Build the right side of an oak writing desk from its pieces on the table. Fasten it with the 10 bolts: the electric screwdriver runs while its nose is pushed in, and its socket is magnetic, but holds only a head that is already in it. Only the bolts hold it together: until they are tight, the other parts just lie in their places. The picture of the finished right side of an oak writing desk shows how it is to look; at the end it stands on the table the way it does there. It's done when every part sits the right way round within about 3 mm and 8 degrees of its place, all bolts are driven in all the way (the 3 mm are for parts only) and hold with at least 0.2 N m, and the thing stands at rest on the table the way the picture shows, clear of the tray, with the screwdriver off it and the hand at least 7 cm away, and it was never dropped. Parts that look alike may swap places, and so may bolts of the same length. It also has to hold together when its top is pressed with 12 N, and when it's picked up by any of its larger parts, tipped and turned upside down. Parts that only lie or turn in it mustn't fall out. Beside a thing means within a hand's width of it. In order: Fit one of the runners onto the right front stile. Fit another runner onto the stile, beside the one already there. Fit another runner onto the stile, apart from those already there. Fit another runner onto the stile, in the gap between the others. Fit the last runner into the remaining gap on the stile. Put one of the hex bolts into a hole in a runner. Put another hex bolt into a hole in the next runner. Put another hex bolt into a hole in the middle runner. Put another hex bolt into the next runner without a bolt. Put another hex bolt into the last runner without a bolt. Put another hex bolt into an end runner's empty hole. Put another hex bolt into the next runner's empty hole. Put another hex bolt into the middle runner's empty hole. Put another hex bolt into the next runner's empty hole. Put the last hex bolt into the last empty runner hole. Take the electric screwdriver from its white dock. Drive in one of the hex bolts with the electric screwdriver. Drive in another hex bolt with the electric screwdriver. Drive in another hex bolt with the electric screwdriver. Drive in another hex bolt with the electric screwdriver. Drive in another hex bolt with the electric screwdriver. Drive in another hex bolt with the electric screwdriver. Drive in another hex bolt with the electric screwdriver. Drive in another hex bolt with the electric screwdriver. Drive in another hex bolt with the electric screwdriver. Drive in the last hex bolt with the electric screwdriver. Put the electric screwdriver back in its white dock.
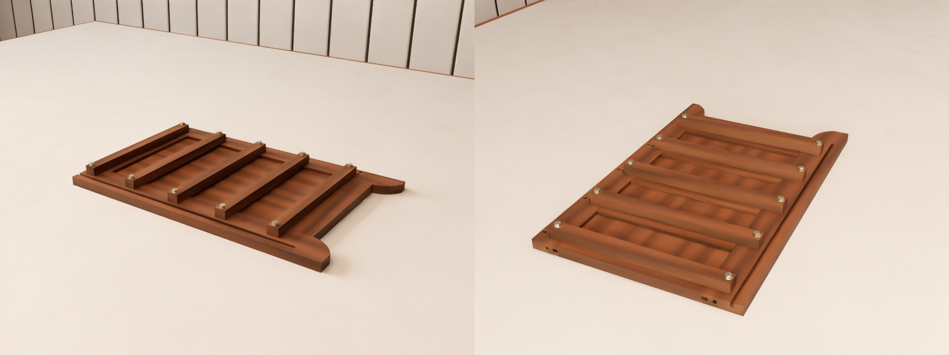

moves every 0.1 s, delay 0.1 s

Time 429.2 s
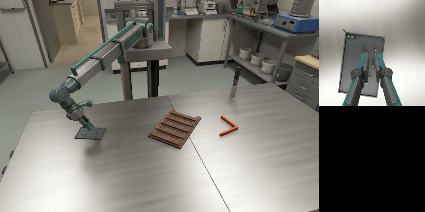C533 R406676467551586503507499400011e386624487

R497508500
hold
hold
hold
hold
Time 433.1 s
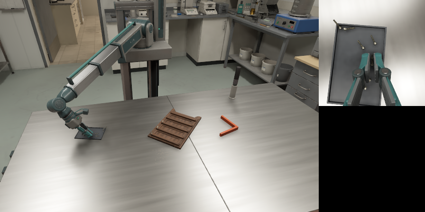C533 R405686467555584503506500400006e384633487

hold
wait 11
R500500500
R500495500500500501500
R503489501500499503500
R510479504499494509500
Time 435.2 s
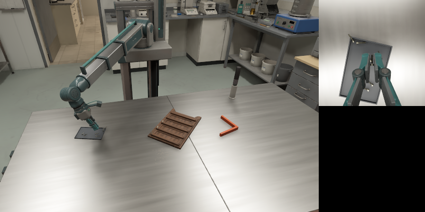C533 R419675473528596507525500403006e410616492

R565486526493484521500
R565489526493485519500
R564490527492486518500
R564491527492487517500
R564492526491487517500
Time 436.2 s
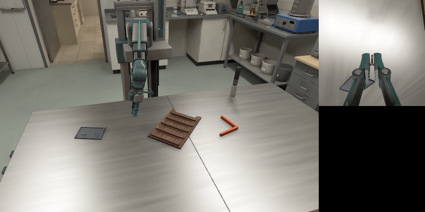C533 R470669493479597486560501420006e478609525

R566500526488486515500
R565502524487486515500
R563505523485485515500
R563507523484484515500
R562511522482483516500
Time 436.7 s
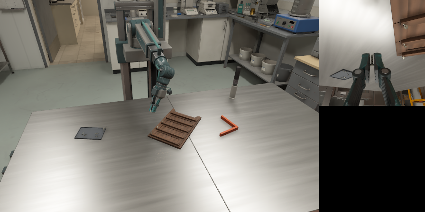C533 R495670503464586463574502433006e506614546

R559514520480482516500
R547518515480483515500
R533520512483485512500
R518519507489490507500
R509516504
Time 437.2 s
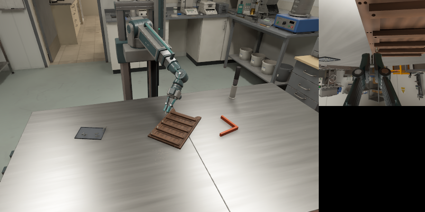C533 R512677509459566436586503449006e522629564

R504511502
hold
hold
hold
hold
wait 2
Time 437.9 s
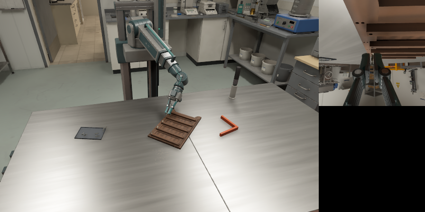C533 R513680510460564435587503450006e523632565

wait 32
R500501500
R500504500
R501506501
R501507501
R501507501
R500506501
R499505501
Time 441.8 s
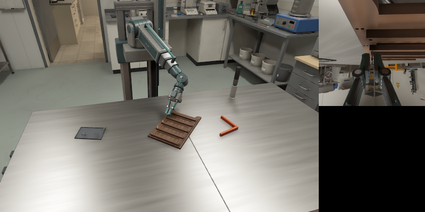C533 R514682510460564435587503450006e523634565

R499504500
R500503500
R500503500
R500503500
R500500500
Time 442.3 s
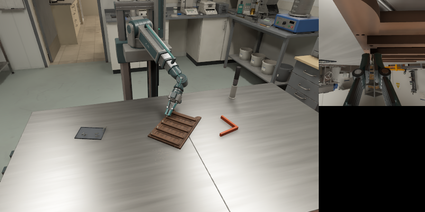C533 R513683510460564434587503450006e523635565

hold
hold
hold
hold
hold
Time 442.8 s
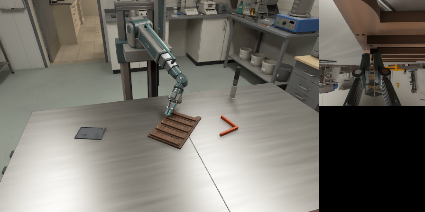C533 R514683510460564435587503450006e523635565

hold
hold
hold
hold
hold
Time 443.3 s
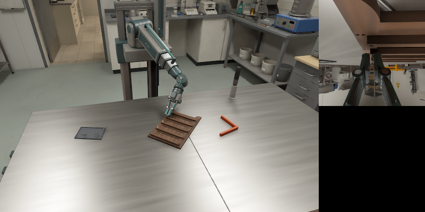C533 R514683510460564435587503450006e523635565

hold
hold
hold
hold
hold
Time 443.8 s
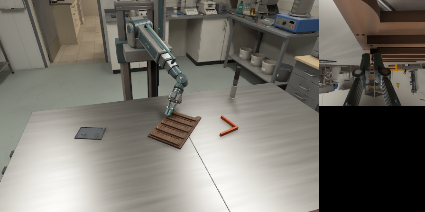C533 R514683510460564435587503450006e523635565

hold
hold
R500500501
hold
R501501501
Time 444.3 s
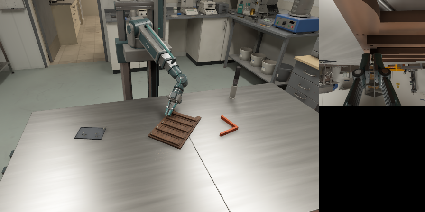C533 R514683510460564435587503450006e523635565

hold
R500502500
hold
R500500500
hold
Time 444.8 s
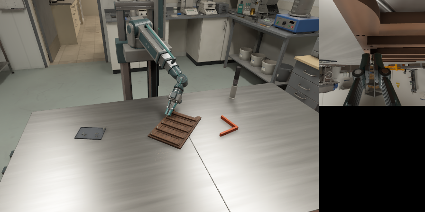C533 R514683510460564434587503450006e523635565

hold
hold
hold
hold
hold
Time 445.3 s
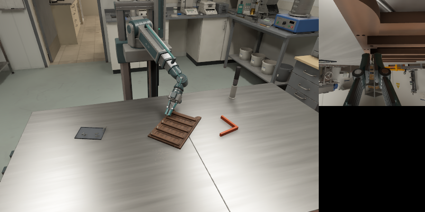C533 R514683510460564435587503450006e523635565

hold
hold
hold
hold
hold
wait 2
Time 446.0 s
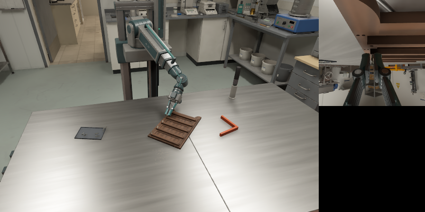C533 R514683510460564435587503450006e523635565

hold
hold
hold
R501500500
R501501500
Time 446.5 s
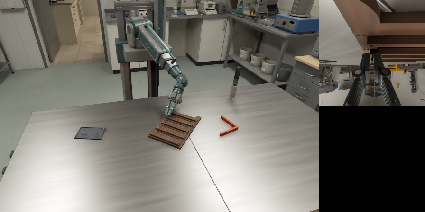C533 R514683510460564435587503450006e523635565

R502501500
hold
R501500499
hold
R500501500
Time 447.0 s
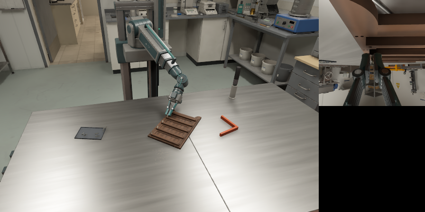C533 R514683510460564435587503450006e523635565

hold
R500502500
R500502500
hold
hold
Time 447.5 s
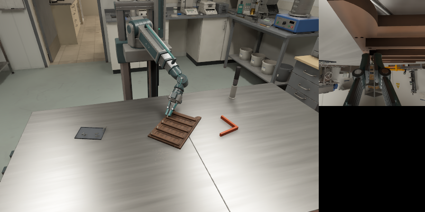C533 R514684510460564435587503450006e523635565

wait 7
R500500500500500500514
R500500500500500500504
hold
hold
hold
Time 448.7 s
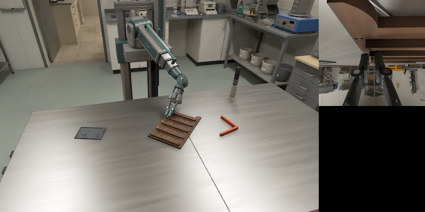C533 R514684510460564435587503450010e523635565

hold
hold
hold
hold
hold
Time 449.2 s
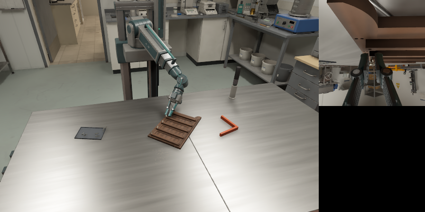C533 R514684510460564435587503450011e523635565

hold
hold
hold
hold
hold
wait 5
